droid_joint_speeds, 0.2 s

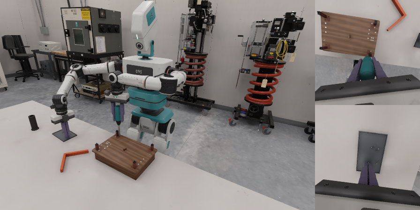R joints 83 54 -107 84 -89 65 127, 496 -346 16, 1 5 -100, -99 14 -1, 2. L joints 96 16 -91 105 -85 89 104, 376 6 189, 0 0 -100, 26 -97 0, 37. Torso joints 356. Base. Camera 1070 628 687, -81 -42 -40, -48 88 4

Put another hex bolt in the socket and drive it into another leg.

[0.01, 0.01, 0.00, 0.01, 0.00, 0.01, 0.00, 0.98, 0.00, 0.00, 0.00, 0.00, 0.00, 0.00, 0.00, 1.00, 0.000, 0.000, 0.000, 0.00]
